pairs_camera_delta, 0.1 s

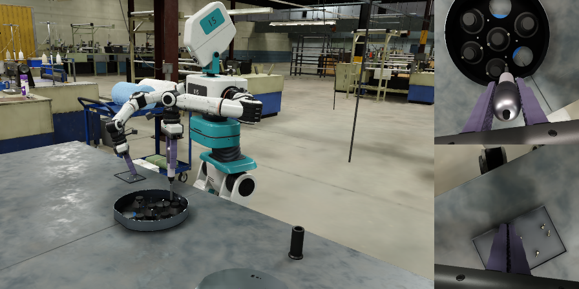R -429 142 1805, 31 90 32, 22 26 -94, 2. L -182 76 1389, -4 96 26, -42 -25 87, 36. Base. Camera 1409, 3 -96 -27

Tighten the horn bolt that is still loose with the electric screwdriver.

R: position x=+0 y=+2 z=+1 grip=+3 | L: position x=+0 y=-1 z=+0 grip=-35 | base forward=+0 left=+0 turn_left=+0.0
